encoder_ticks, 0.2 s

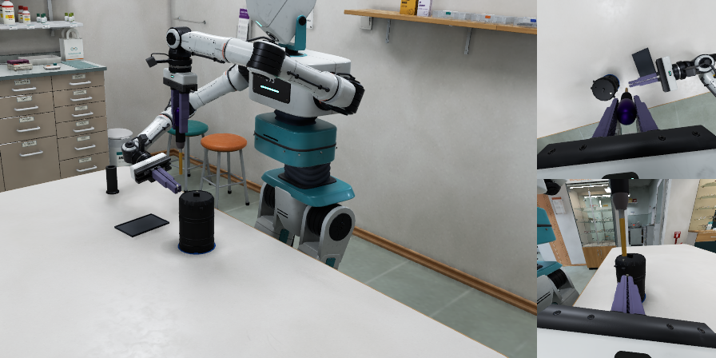R joints 47 42 -70 73 -32 68 -94, 446 -67 148, -16 97 -20, 97 12 -20, 2. L joints 113 4 -93 77 -68 93 -106, 440 -42 351, 1 0 -100, 0 -100 0, 35. Torso joints 400. Base. Camera 1179 1447 805, -55 -76 -35, -82 57 4
2586,2532,1252,2874,1683,2818,979,2,3333,2090,985,2928,1278,3107,838,35,400,0,0,2048

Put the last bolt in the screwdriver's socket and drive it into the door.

2549,2506,1293,2842,1707,2860,851,0,3333,2077,987,2913,1276,3107,836,0,401,0,0,2048
